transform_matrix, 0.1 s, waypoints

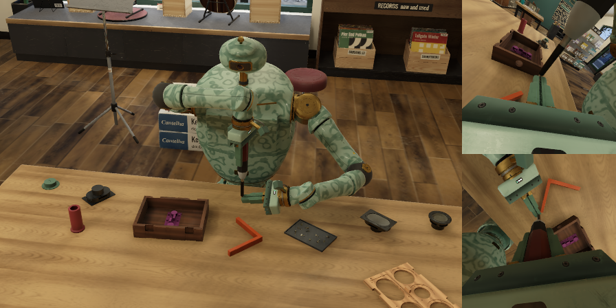R 510 48 247, 0 1 -100, 95 -32 0, 31. L 507 62 94, -7 -97 -23, -96 0 28, 2. Base. Camera 1918 236 1089, -86 -14 -50, -16 99 1
right matrix: 0.318 0.948 0.001 0.510 0.948 -0.318 0.006 0.048 0.006 -0.001 -1.000 0.247; gripper: 0.031
left matrix: 0.274 -0.959 -0.070 0.507 -0.237 0.003 -0.971 0.062 0.932 0.283 -0.226 0.094; gripper: 0.002
base: 0.000 0.000 0.000

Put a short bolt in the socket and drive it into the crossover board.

right matrix: 0.637 0.771 0.006 0.510 0.771 -0.637 -0.003 0.048 0.002 0.006 -1.000 0.247; gripper: 0.025
left matrix: 0.139 -0.990 -0.038 0.509 -0.235 0.004 -0.972 0.062 0.962 0.144 -0.232 0.094; gripper: 0.003
